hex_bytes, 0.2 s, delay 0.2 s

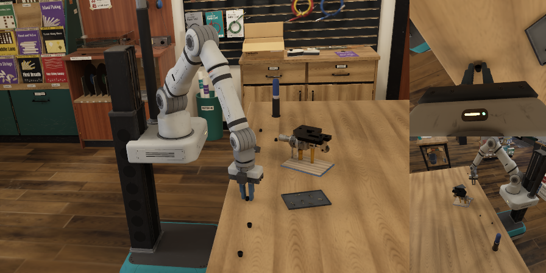R 98 742 1248, 4 100 7, 88 0 -47, 18. Base. Camera 758, -3 38 93, 100 7 0

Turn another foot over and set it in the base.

8058017CA800800800FF5800800800
